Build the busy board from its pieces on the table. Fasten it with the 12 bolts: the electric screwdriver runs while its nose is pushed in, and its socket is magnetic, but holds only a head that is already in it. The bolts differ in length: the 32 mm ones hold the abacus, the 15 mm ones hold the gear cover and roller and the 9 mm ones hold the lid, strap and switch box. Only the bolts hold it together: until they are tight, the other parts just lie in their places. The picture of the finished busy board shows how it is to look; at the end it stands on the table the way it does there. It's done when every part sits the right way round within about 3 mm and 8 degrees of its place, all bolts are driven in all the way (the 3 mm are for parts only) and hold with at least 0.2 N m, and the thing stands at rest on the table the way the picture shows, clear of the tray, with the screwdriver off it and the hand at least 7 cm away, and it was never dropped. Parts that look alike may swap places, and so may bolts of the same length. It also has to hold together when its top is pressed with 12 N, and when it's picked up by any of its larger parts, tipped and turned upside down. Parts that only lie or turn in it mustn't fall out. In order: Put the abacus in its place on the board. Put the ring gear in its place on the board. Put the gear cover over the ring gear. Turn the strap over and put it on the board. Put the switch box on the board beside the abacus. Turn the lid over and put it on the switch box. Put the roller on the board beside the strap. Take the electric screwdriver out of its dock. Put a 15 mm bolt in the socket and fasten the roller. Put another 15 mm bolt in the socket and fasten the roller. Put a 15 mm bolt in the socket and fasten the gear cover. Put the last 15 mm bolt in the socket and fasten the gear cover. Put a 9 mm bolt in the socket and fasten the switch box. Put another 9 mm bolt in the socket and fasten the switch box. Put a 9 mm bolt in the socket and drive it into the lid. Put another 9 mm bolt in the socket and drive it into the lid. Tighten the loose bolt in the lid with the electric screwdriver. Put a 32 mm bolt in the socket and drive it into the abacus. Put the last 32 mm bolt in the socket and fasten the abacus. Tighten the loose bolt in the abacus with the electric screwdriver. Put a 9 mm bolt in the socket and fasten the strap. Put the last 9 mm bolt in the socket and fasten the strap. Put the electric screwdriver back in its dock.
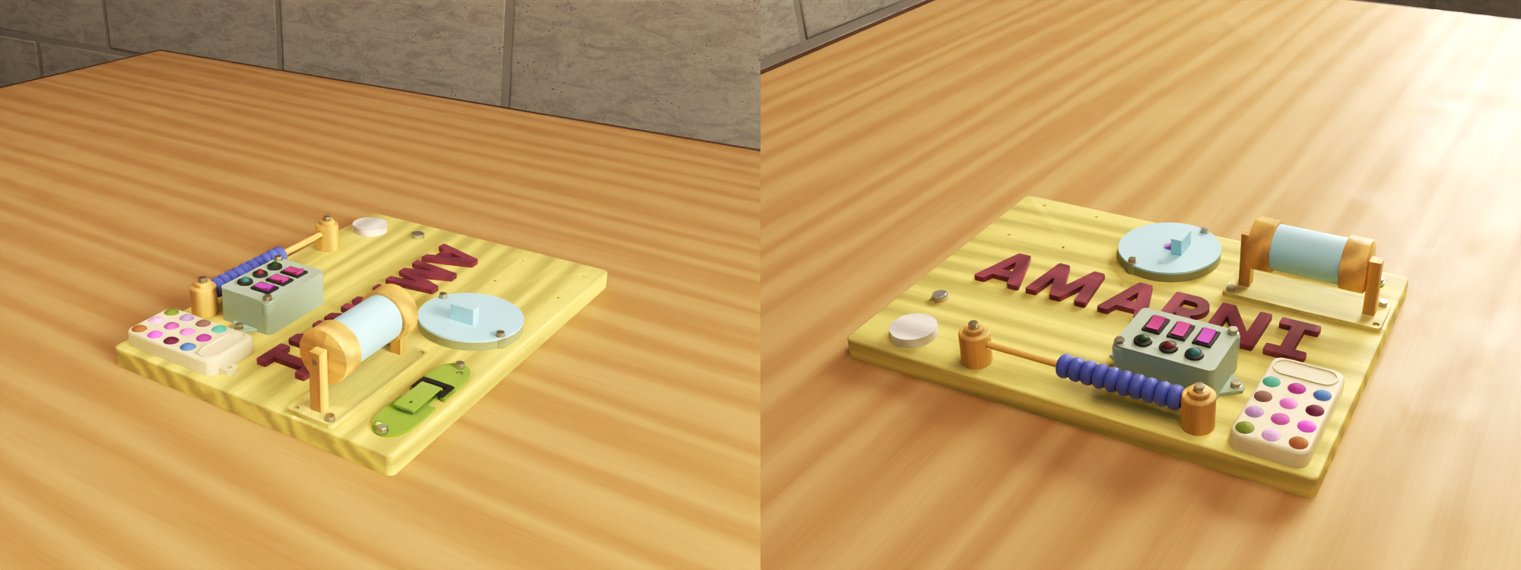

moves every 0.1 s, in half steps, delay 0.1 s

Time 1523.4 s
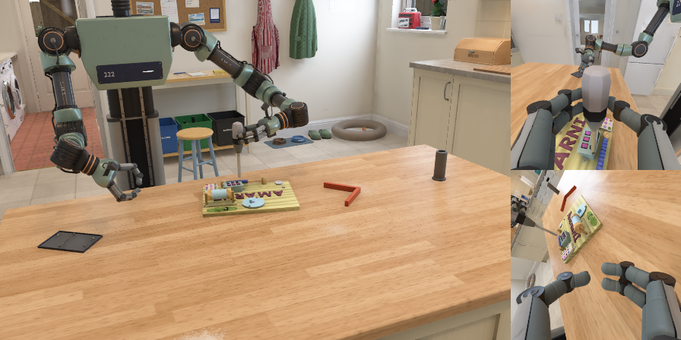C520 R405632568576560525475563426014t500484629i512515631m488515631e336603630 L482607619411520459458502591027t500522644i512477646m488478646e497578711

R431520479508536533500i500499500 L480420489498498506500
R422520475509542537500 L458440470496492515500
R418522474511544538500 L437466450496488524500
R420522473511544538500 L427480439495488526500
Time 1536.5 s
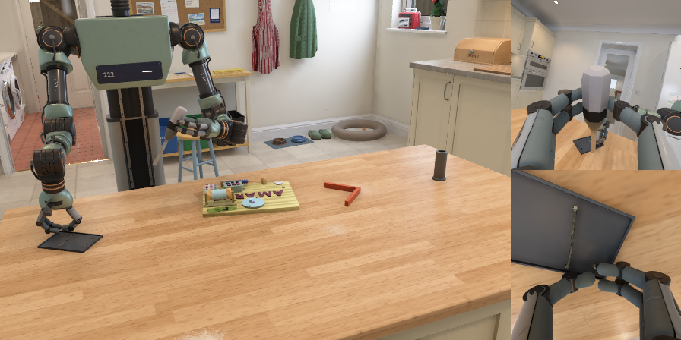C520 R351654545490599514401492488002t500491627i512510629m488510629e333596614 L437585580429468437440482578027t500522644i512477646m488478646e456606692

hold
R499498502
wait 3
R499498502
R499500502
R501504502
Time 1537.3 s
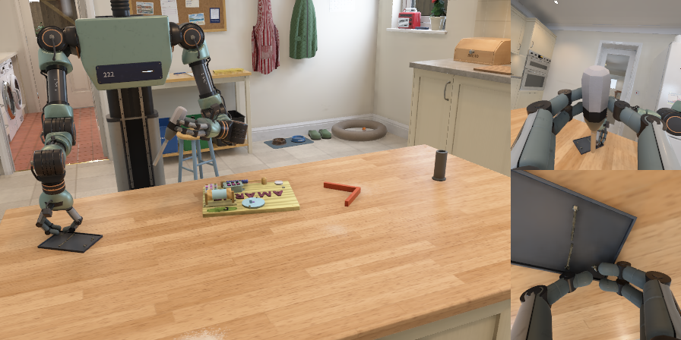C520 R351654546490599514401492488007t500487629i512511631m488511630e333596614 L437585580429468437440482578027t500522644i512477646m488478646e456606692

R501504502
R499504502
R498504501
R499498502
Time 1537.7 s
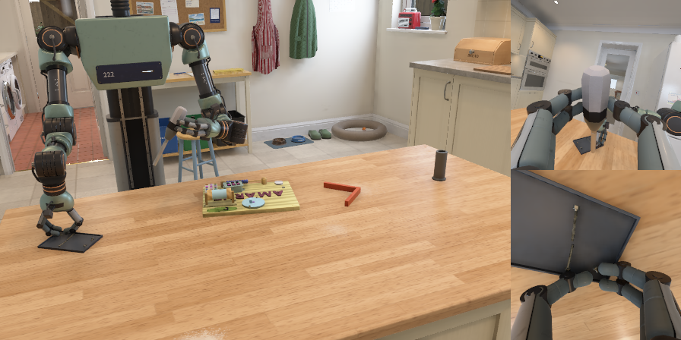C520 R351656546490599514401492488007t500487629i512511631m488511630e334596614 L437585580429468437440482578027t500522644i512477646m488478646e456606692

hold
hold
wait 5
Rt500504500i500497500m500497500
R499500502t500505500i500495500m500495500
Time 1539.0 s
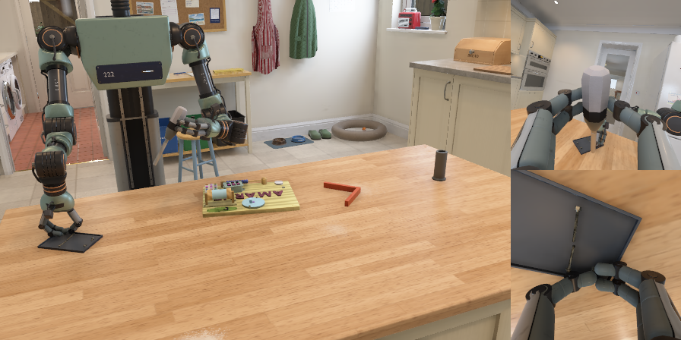C520 R351656545490599513401492488000t500493629i512506630m488506630e334596614 L437584581429468437440482578027t500522644i512477646m488478646e456606692

Rt500501499i500499499
R497502503t500502499i500498499m500498499
hold
Rm500499500
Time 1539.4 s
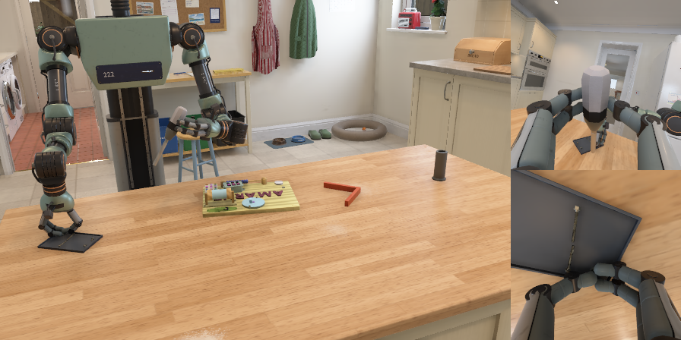C520 R351656545490599513401492488000t500493628i512506629m488505629e334596614 L437585580429468437440482578027t500522644i512477646m488478646e456606692

Rt500502500m500499500
Rt500501500
hold
Rt500501500i500499500
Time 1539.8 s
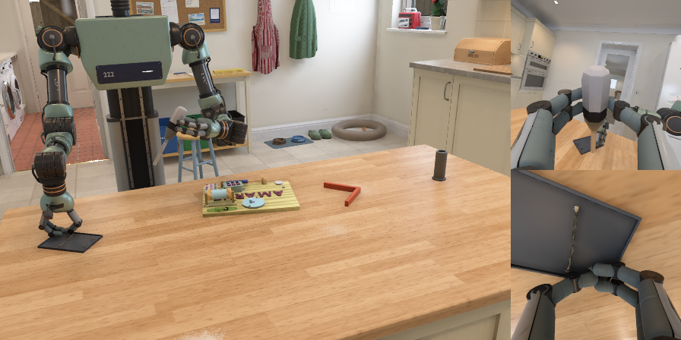C520 R351656545490599513401492488000t500494628i512505629m488505629e334596614 L437584580429468437440482578027t500522644i512477646m488478646e456606692

hold
hold
R497498503m500499500
R497494503
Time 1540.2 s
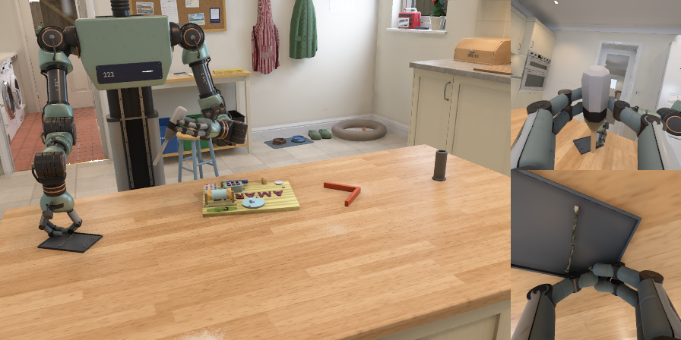C520 R351656545490599513401492488000t500494628i512505629m488505629e334596614 L437584580429468437440482578027t500522644i512477646m488478646e456606692

R499488502
R499480502i500499500
R505472505499498498500
R514466510498494491500
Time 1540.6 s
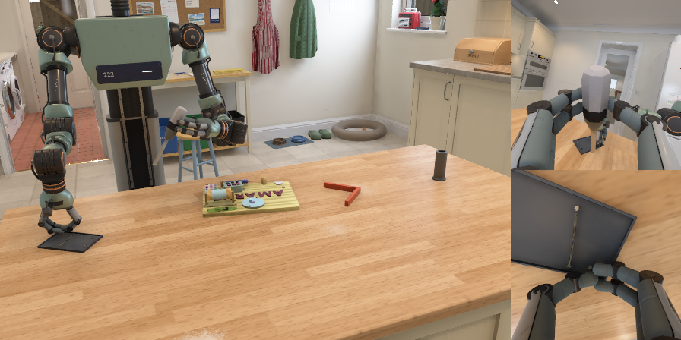C520 R351653546490599513401492487000t500494628i512504630m488505630e334597615 L437585580429468437440482578027t500522644i512477646m488478646e456606692

R530466518497486481500
R550466528494476467500t500502499
R567468535492470459500
R573468536493470455500
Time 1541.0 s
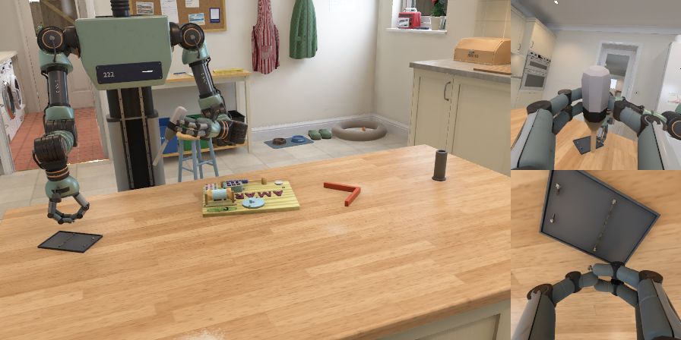C520 R360646550507599509404509474000t500494628i512504630m488505630e332599619 L437585580429468437440482578027t500522644i512477646m488478646e456606692

R575468537493468455500m500498499
R575470537493468455500
R578472535494468453500
R576472533492468452500
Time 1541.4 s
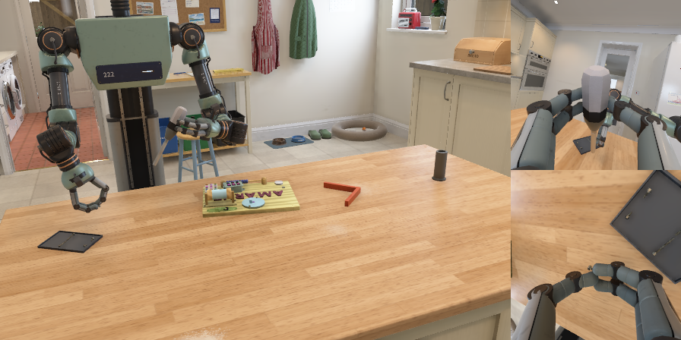C520 R378640558538592510421537451000t500495628i512504630m488504630e332602626 L437585580429468437440482578027t500522644i512477646m488478646e456606692

R574472534492468452500i500499500
R576472533494468453500m500499500
R573474530493470455500
R569474529493472457500i500498499m500498499
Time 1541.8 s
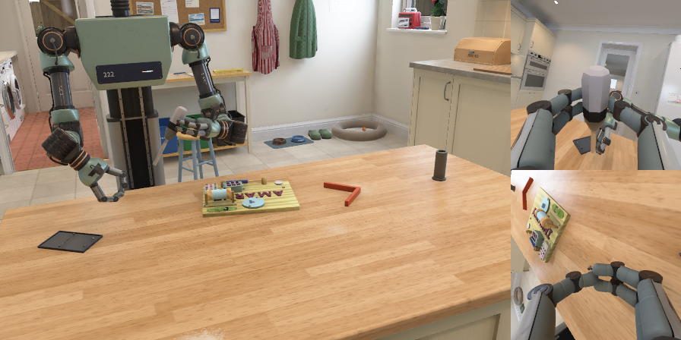C520 R396634564564575518453557433000t500495628i512504630m488504630e333603629 L437584580429468437440482578027t500522644i512477646m488478646e456606692

R557476526495476465500t500502499
R542482520495482474500t500503499m500497499
R526488513496490482500i500498499
R511494507
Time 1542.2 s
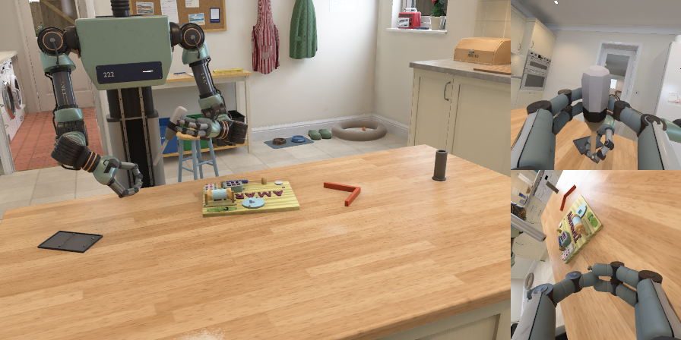C520 R407630569576559526478562424000t500495628i512504630m488504630e337603630 L437585580429468437440482578027t500522644i512477646m488478646e456606692

R501498502501498498500i500497499
R498498501
hold
hold
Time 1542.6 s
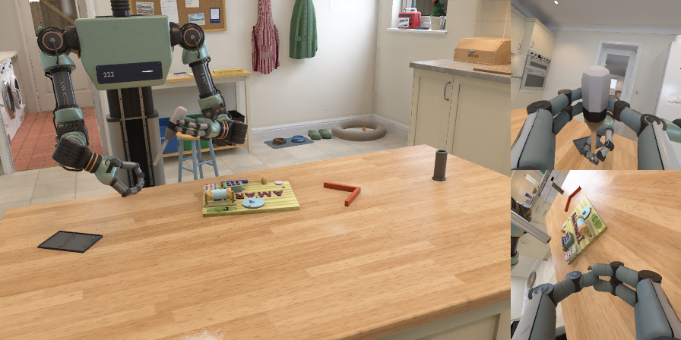C520 R408629569577557527481562424000t500495629i512504630m488503630e338603629 L437585580429468437440482578027t500522644i512477646m488478646e456606692

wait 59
L497498503500498500500
L489506503505486503500
L482514504509474506500
L478516506510468509500
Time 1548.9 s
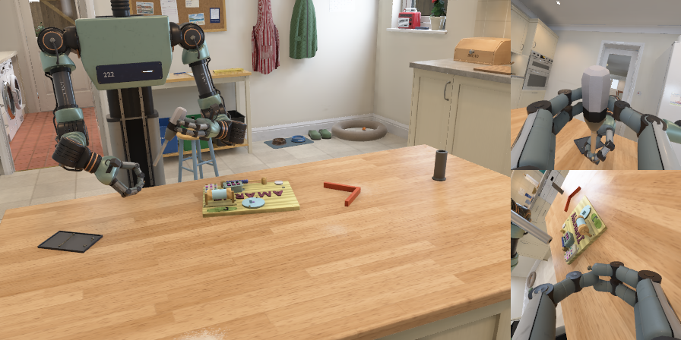C520 R408629569577558527480562424000t500495629i512504630m488503630e338603629 L437585580432469434436481575027t500522644i512477646m488478646e454607695

L476518506512468509500
L478518505512468509500
L481518503510470509500
L481520501507478506500
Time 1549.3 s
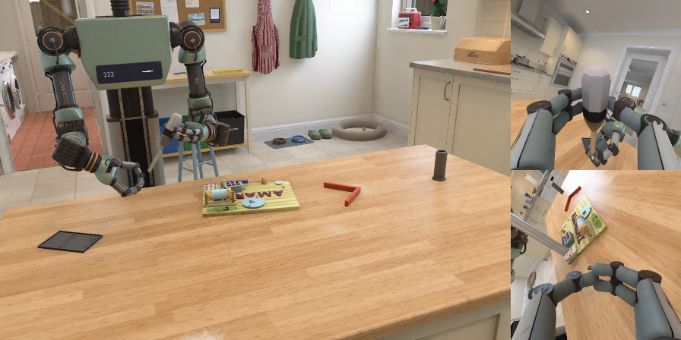C520 R408629569577558527480562424000t500495629i512504630m488503630e338603629 L433590580452471417422470555027t500522644i512477646m488478646e438608705

L484518498503488503500
L490510499502496501500
hold
hold
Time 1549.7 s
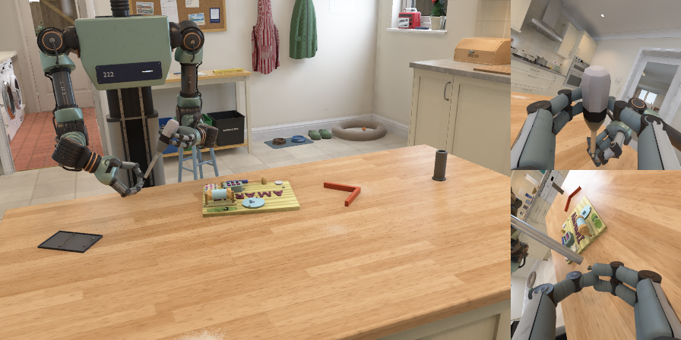C520 R408629569577557527480562424000t500495629i512504630m488503630e338603629 L430594580462474411418466545027t500522644i512477646m488478646e427607707

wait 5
L499496502
hold
hold
hold
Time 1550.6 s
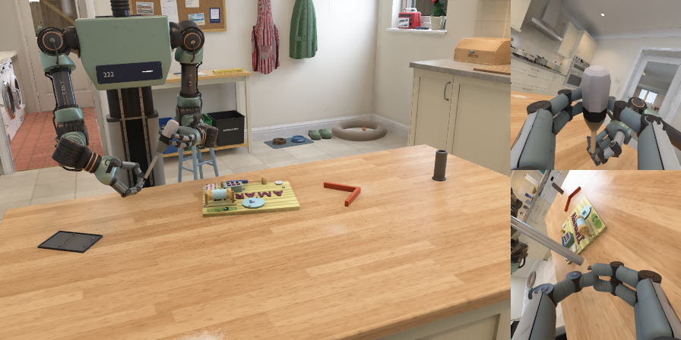C520 R408629569577558527480562424000t500495629i512504630m488503630e338603629 L430594580462474411418466545027t500522644i512477646m488478646e427607707

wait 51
L499498502
L499500504
hold
L497500503
L497500503
L497502503
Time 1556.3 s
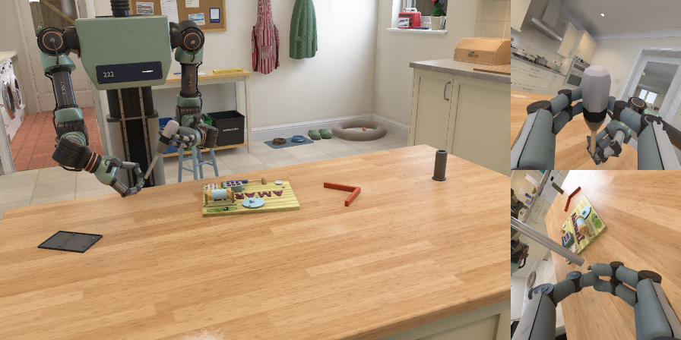C520 R408629569577558527480562424000t500495629i512504630m488503630e338603629 L430595580462474411418466545027t500522644i512477646m488478646e427607707

L498502501
L498502501
L496500501
L496500501
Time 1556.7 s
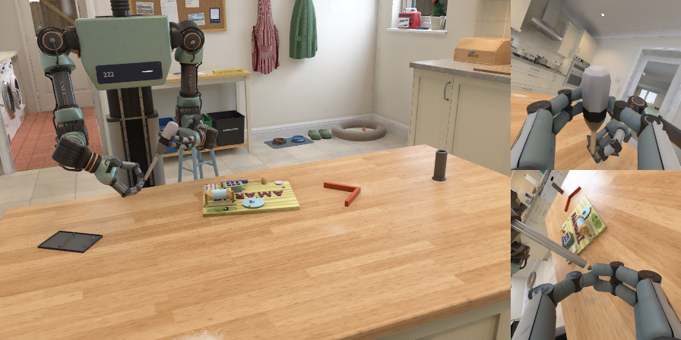C520 R408629569577558527480562424000t500495629i512504630m488503630e338603629 L429596580462474411418466545027t500522644i512477646m488478646e426607707

L498500501
L498500501
L498500501
L496500501
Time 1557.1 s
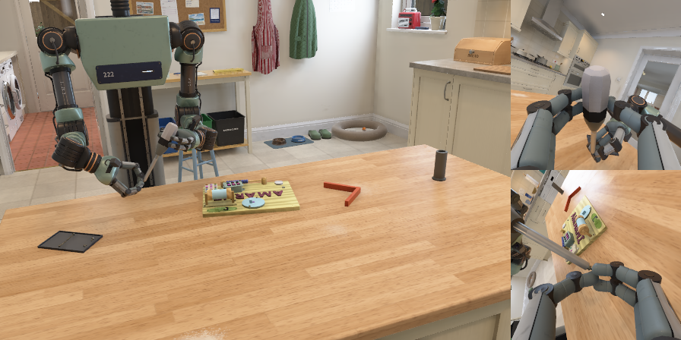C520 R408629569577558527480562424000t500495629i512504630m488503630e338603629 L429596580462474411418466545027t500522644i512477646m488478646e426607707

L496500501
L498500501
R499496502
L498500501
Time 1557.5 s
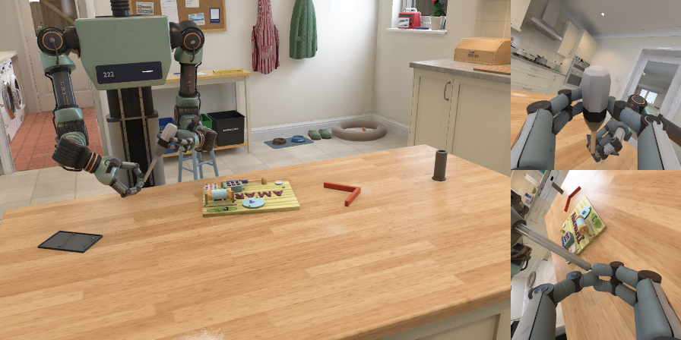C520 R408630569577558527480562424000t500495629i512504630m488503630e337603629 L428597580462474411418466545027t500522644i512477646m488478646e425606707

hold
hold
L501496502
L501492502
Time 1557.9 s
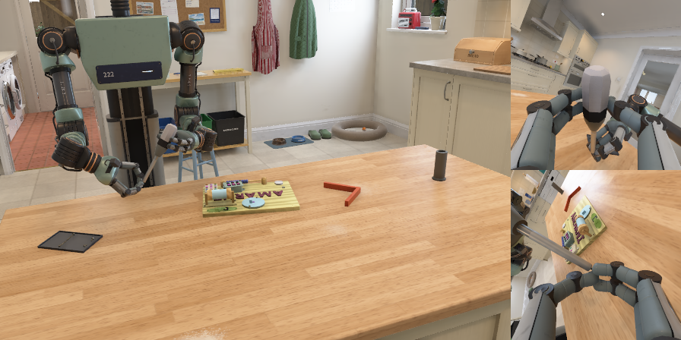C520 R408629569577558527480562424000t500495629i512504630m488503630e337603629 L428597580462474411418466545027t500522644i512477646m488478646e425606707

L503490503
L503490503
hold
hold
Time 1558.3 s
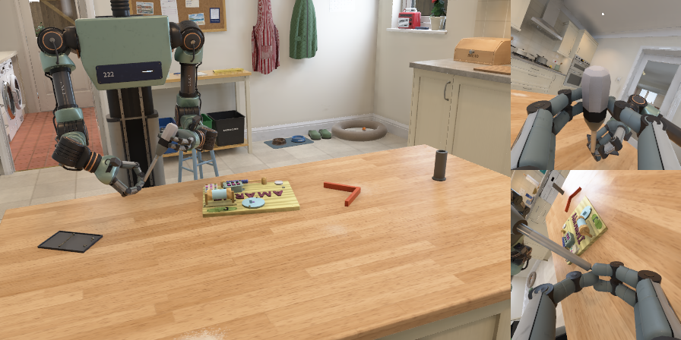C520 R408629569577557527481562424000t500495629i512503630m488503630e338603629 L429596580462474411418466545027t500522644i512477646m488478646e426607707

hold
Ri500499499
hold
hold
Rt500502499i500498499
Rt500503499m500497499
hold
hold
Rt500503498m500496498
hold
Ri500498498
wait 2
Ri500498499
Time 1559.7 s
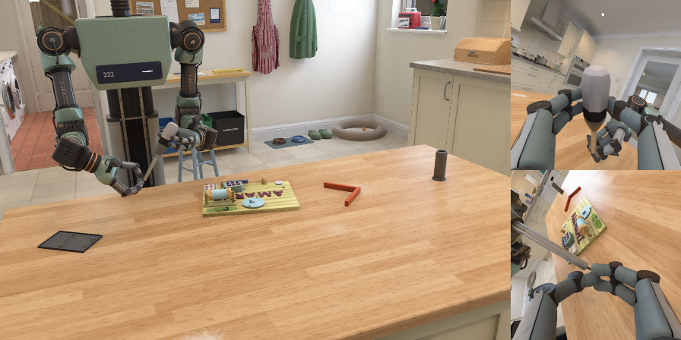C520 R408629569577558527480562424000t500497628i512502630m488503630e338603629 L429596580462474411418466545027t500522644i512477646m488478646e426607707

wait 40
R499500504t500501499i500499499m500497498 L499496502
Rt500496500i500504500m500502499 L501494502
R496502501t500490501i500511500m500509500 L507488506
R494506500t500488502i500513501m500511501 L517476513499502498500
R494508500t500491501 L534474521500512492500
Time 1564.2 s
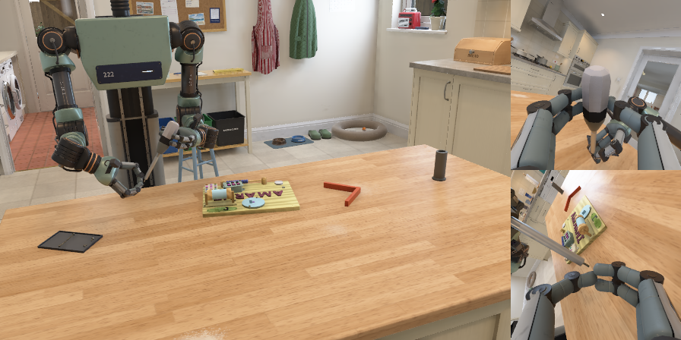C520 R408630569577557527481562424000t500491629i512508630m488508630e337603629 L430595581462474411418466545027t500522644i512477646m488478646e427607707

R498504501 L552484530501524482500
Rm500502500 L566496538501532473500
L573502544501536471500
L574502547502540468500
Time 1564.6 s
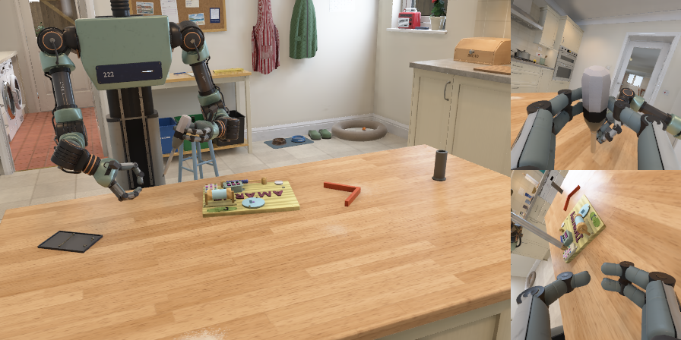C520 R407631569577558527480562424014t500484629i512515631m488514631e337603629 L442593588442482421424478561027t500522644i512477646m488478646e453605711

L576502547501544465500
L582500549501546465500
L584500551501546465500
L579502552502544463500
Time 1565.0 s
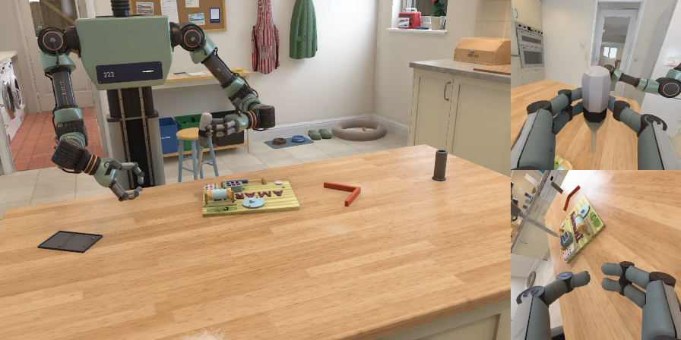C520 R407631569577558527480562424014t500484629i512515631m488515631e337603629 L459594599417502444444494583027t500522644i512477646m488478646e484592709

L560524541501536471500
L536550528503524482500
L509554513502512492500
L497542505
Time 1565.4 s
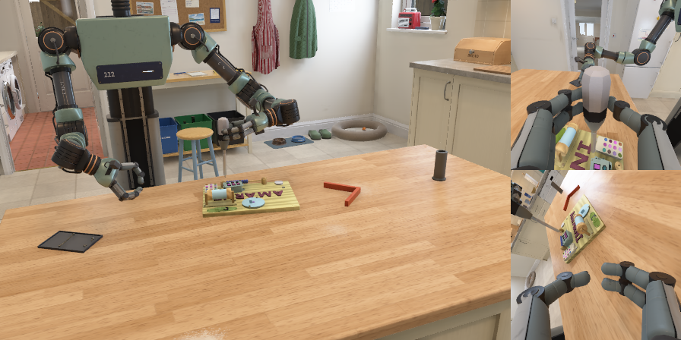C520 R408631569577558527480562424014t500484629i512515631m488515631e337603629 L471602607409519464464501593027t500522644i512477646m488478646e492586700

L493524502
L495508503
hold
hold
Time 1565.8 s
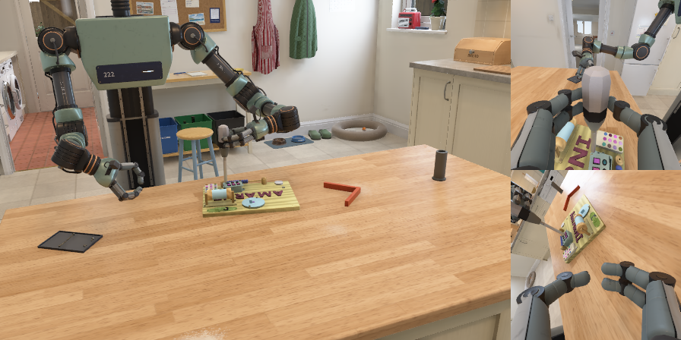C520 R407631569577558527480562424014t500484629i512515631m488515631e337603629 L471607608408519465465501594027t500522644i512477646m488478646e489588698

hold
hold
hold
hold
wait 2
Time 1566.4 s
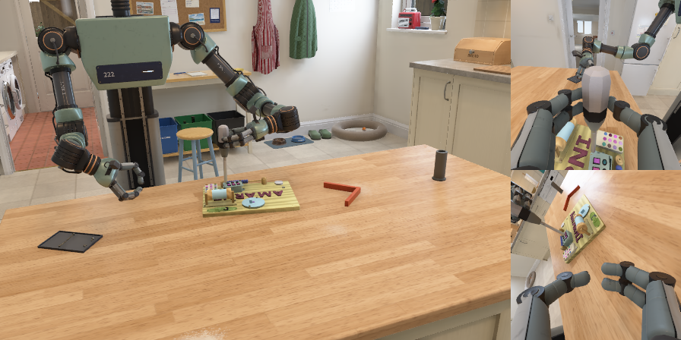C520 R407631569577558527480562424014t500484629i512515631m488515631e337603629 L471607608408519465465501594027t500522644i512477646m488478646e489589698

hold
hold
hold
hold
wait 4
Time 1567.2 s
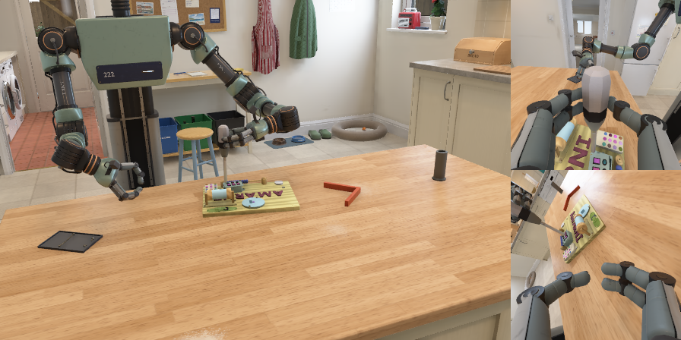C520 R407631569577558527480562424014t500484629i512515631m488515631e337603629 L471607608408519465465501594027t500522644i512477646m488478646e489589698

hold
hold
hold
hold
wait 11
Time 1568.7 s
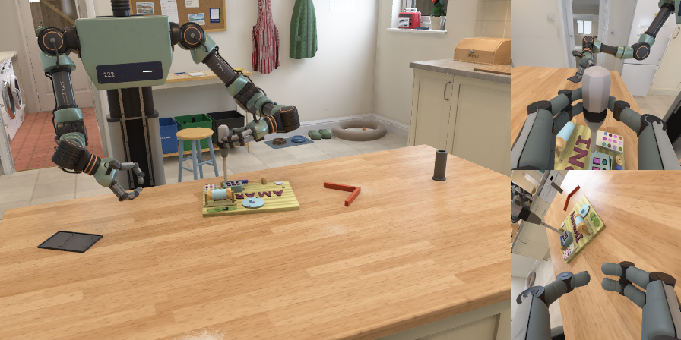C520 R407631569577558527480562424014t500484629i512515631m488515631e337603629 L471607608408519465465501594027t500522644i512477646m488478646e489589698

hold
hold
hold
hold
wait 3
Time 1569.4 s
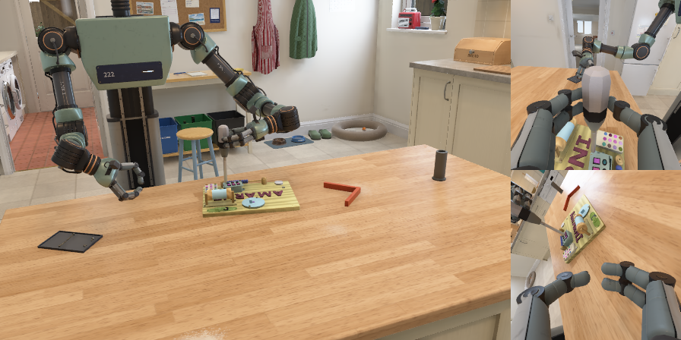C520 R407631569577558527480562424014t500484629i512515631m488515631e337603629 L471607608408519465465501594027t500522644i512477646m488478646e489589698

hold
hold
hold
hold
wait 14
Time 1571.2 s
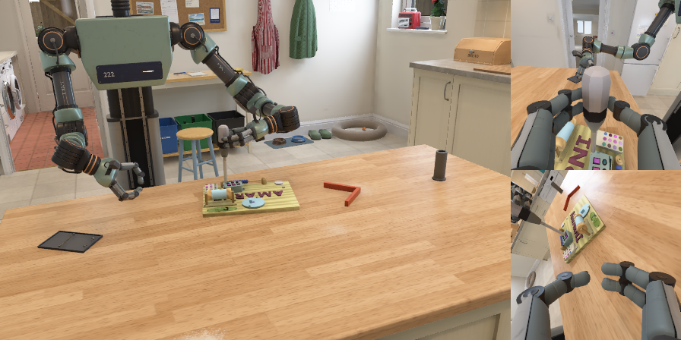C520 R407631569577558527480562424014t500484629i512515631m488515631e337603629 L471607608408519465465501594027t500522644i512477646m488478646e489589698

hold
hold
hold
hold
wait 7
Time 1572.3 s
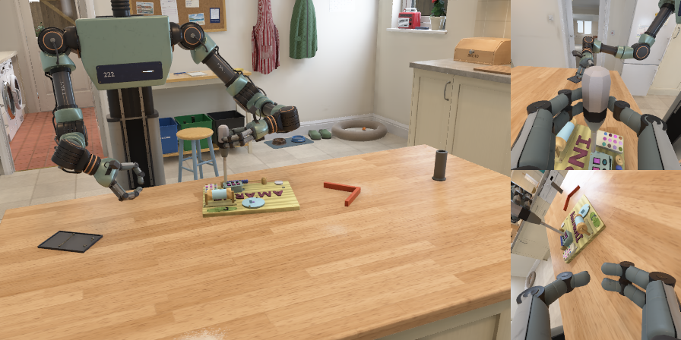C520 R407631569577558527480562424014t500484629i512515631m488515631e337603629 L471607608408519465465501594027t500522644i512477646m488478646e489589698

hold
hold
hold
hold
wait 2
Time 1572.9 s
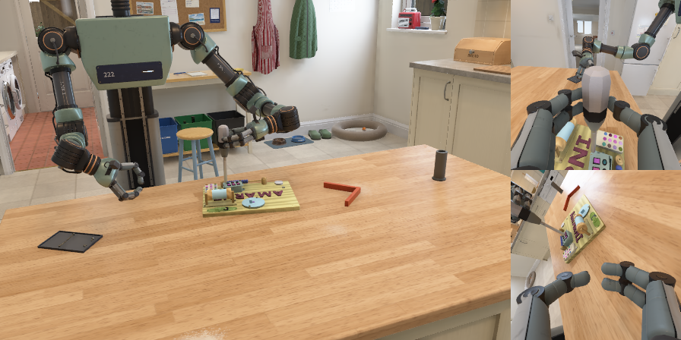C520 R407631569577558527480562424014t500484629i512515631m488515631e337603629 L471607608408519465465501594027t500522644i512477646m488478646e489589698

hold
hold
hold
hold
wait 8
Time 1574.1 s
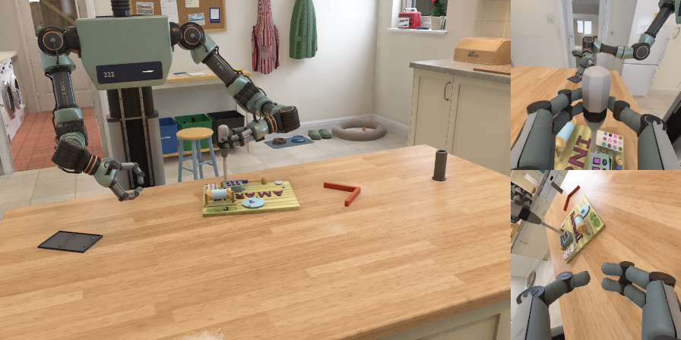C520 R407631569577558527480562424014t500484629i512515631m488515631e337603629 L471607608408519465465501594027t500522644i512477646m488478646e489589698

hold
hold
hold
hold
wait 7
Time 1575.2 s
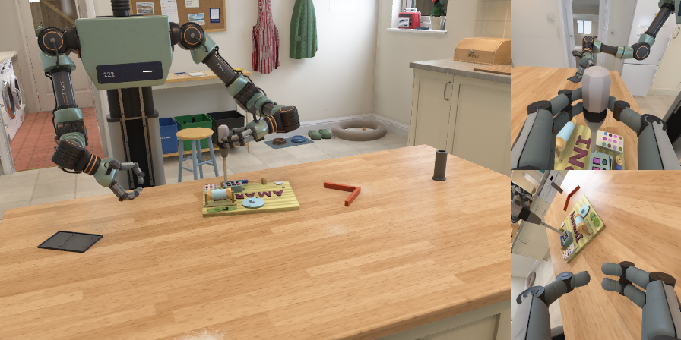C520 R407631569577558527480562424014t500484629i512515631m488515631e337603629 L471607608408519465465501594027t500522644i512477646m488478646e489589698

hold
hold
hold
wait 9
L500498500
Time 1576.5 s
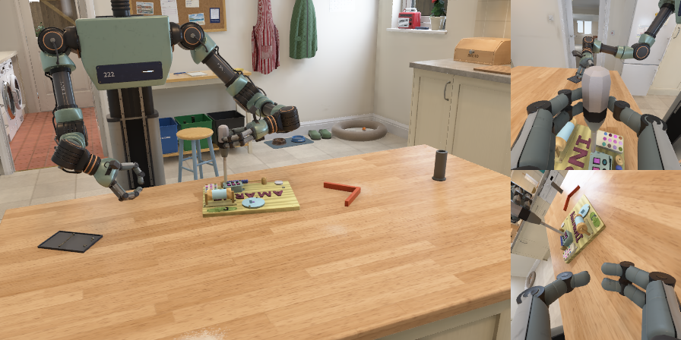C520 R407631569577558527480562424014t500484629i512515631m488515631e337603629 L471607608408519465465501594027t500522644i512477646m488478646e489589698

L504498501
L501500502
hold
L498500501
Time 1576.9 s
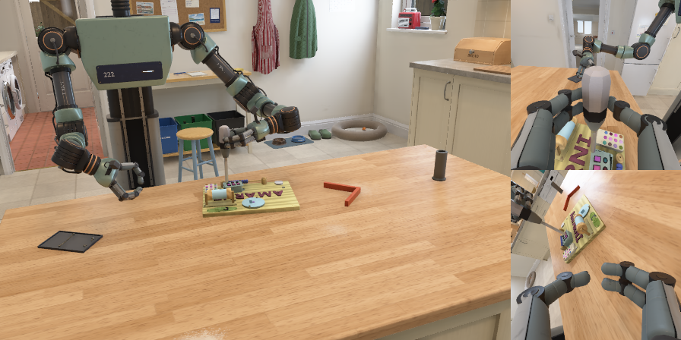C520 R407631569577558527480562424014t500484629i512515631m488515631e337603629 L472608608408519465465501594027t500522644i512477646m488478646e490588698

L498500501
L498500501
L498500501
L498500501
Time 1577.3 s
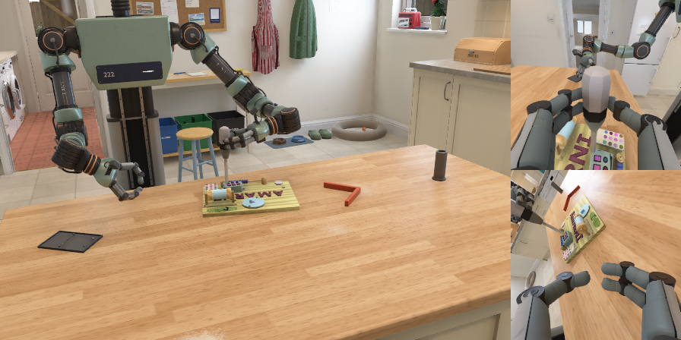C520 R407631569577558527480562424014t500484629i512515631m488515631e337603629 L472609607408519465465501594027t500522644i512477646m488478646e489589697

L497500503
L497500503
L498500501
L498500501
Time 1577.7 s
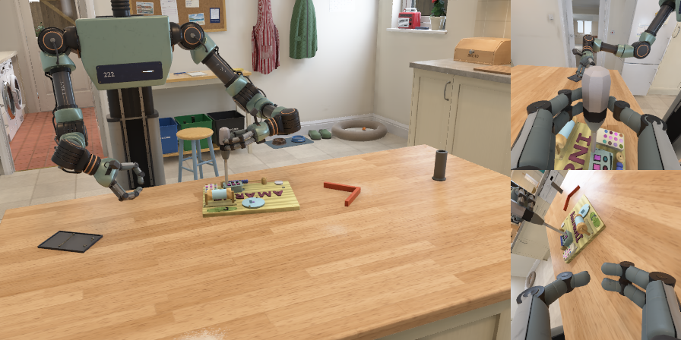C520 R407631569577558527480562424014t500484629i512515631m488515631e337603629 L472609608408519465465501594027t500522644i512477646m488478646e489589697

L498500501
L498502501
L498496501
hold
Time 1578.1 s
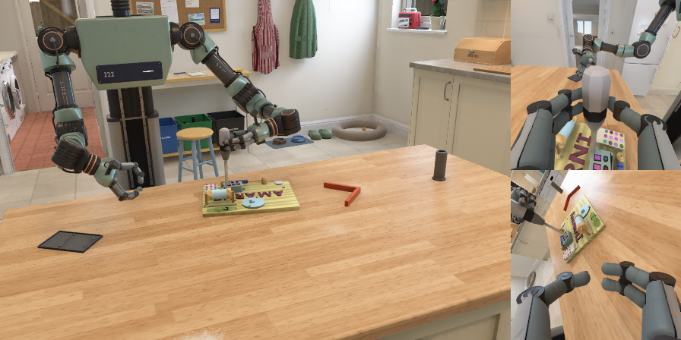C520 R407631569577558527480562424014t500484629i512515631m488515631e337603629 L472610608408519465465501594027t500522644i512477646m488478646e489589697

hold
hold
hold
hold
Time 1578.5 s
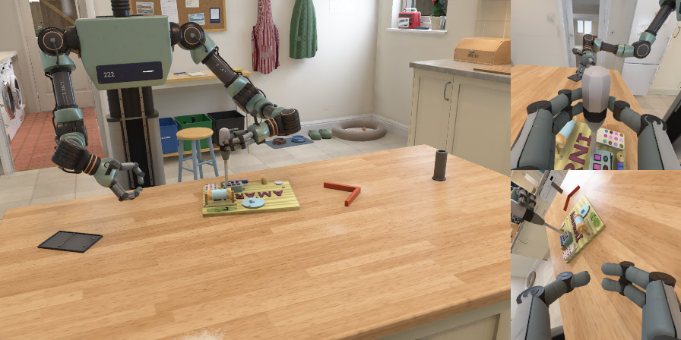C520 R407631569577558527480562424014t500484629i512515631m488515631e337603629 L472610607408519465465501594027t500522644i512477646m488478646e489589697

hold
hold
hold
hold
hold
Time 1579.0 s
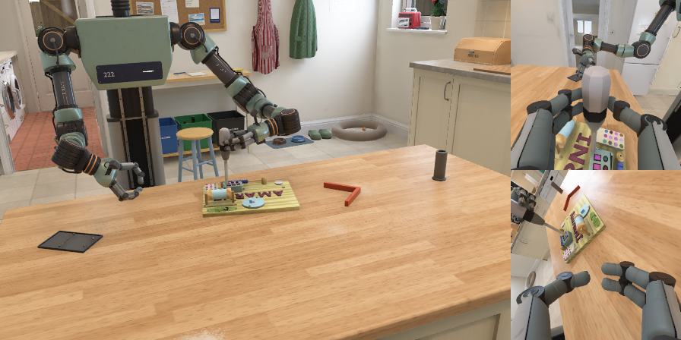C520 R407631569577558527480562424014t500484629i512515631m488515631e337603629 L472610607408519465465501594027t500522644i512477646m488478646e489589697

L498492501
L496488501
L494486498
L494490498
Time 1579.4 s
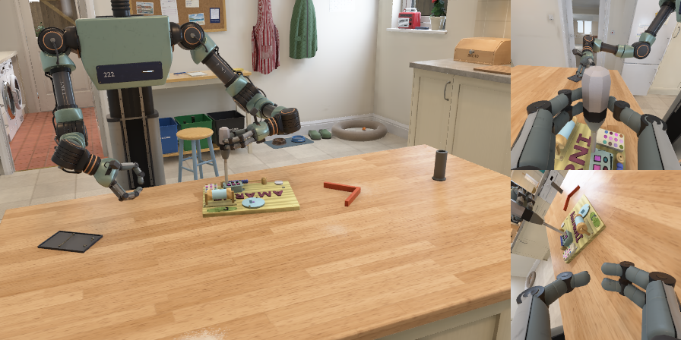C520 R407631569577558527480562424014t500484629i512515631m488515631e337603629 L472609607408519465465501594027t500522644i512477646m488478646e489589697

hold
hold
hold
hold
hold
